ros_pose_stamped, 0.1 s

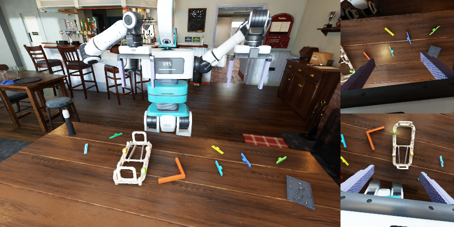R 424 -121 427, 0 0 -100, -12 -99 0, 128. L 428 359 434, 0 0 -100, 12 99 0, 128. Base. Camera 1149 43 644, -89 -2 -45, -3 100 1
right_pose: {position: {x: 0.4238, y: -0.1213, z: 0.4274}, orientation: {x: -0.998, y: 0.060, z: 0.002, w: 0.001}}
right_gripper: {position: 0.1280}
left_pose: {position: {x: 0.4278, y: 0.3595, z: 0.4344}, orientation: {x: -0.062, y: -0.998, z: -0.001, w: 0.002}}
left_gripper: {position: 0.1280}
base: {forward: 0.0000, left: 0.0000, turn_left: 0.000}

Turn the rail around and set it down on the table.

right_pose: {position: {x: 0.4250, y: -0.1119, z: 0.4274}, orientation: {x: -0.999, y: 0.051, z: 0.002, w: 0.001}}
left_pose: {position: {x: 0.4187, y: 0.3689, z: 0.4344}, orientation: {x: -0.049, y: -0.999, z: -0.002, w: -0.002}}
base: {forward: 0.0100, left: -0.0009, turn_left: -0.080}
